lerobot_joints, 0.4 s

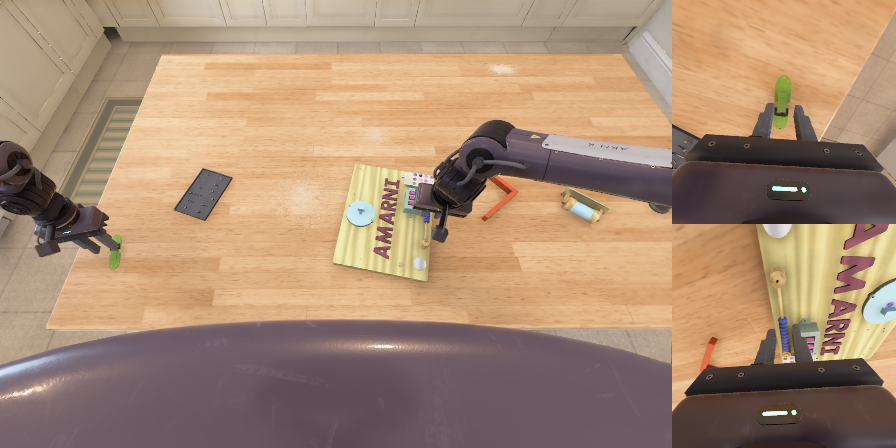R joints 77 50 -105 102 -59 -26 -30, 484 -229 68, 25 -5 -97, 21 98 0, 23. L joints 71 70 -102 65 -64 7 100, 408 555 39, -8 -2 -100, -24 97 0, 29. Torso joints 769. Base. Head 0 62. Camera 120 2 701, 47 0 -88, 0 -100 0
{"right_j1.pos": 76.9, "right_j2.pos": 49.9, "right_j3.pos": -105.0, "right_j4.pos": 101.5, "right_j5.pos": -59.1, "right_j6.pos": -26.0, "right_j7.pos": -30.3, "right_grip.pos": 21, "left_j1.pos": 70.6, "left_j2.pos": 69.9, "left_j3.pos": -102.3, "left_j4.pos": 64.5, "left_j5.pos": -63.5, "left_j6.pos": 7.3, "left_j7.pos": 100.3, "left_grip.pos": 26, "t1.pos": 769.2, "forward.pos": 0.0, "left.pos": 0.0, "turn_left.pos": 0.0, "pan.pos": -0.1, "tilt.pos": 62.0}

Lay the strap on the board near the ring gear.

{"right_j1.pos": 76.9, "right_j2.pos": 49.9, "right_j3.pos": -105.0, "right_j4.pos": 101.5, "right_j5.pos": -59.1, "right_j6.pos": -26.0, "right_j7.pos": -30.3, "right_grip.pos": 21, "left_j1.pos": 67.7, "left_j2.pos": 67.5, "left_j3.pos": -102.7, "left_j4.pos": 61.8, "left_j5.pos": -62.0, "left_j6.pos": 8.4, "left_j7.pos": 100.4, "left_grip.pos": 26, "t1.pos": 769.3, "forward.pos": -0.1, "left.pos": 0.0, "turn_left.pos": 0.0, "pan.pos": 0.0, "tilt.pos": 61.9}
